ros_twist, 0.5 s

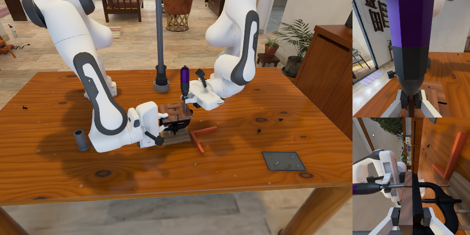R 477 9 133, -40 92 -1, 0 0 -100, 34. L 429 96 205, 41 -91 0, -91 -41 -10, 10. Camera 1118 3 669, -78 6 -63, 7 100 1

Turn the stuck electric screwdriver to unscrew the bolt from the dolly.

right_twist: {linear: {x: 0.000, y: 0.000, z: 0.000}, angular: {x: 0.00, y: 0.00, z: 0.00}}
right_gripper: {position: 0.000}
left_twist: {linear: {x: 0.000, y: 0.000, z: 0.000}, angular: {x: 0.00, y: 0.00, z: 0.00}}
left_gripper: {position: 0.000}
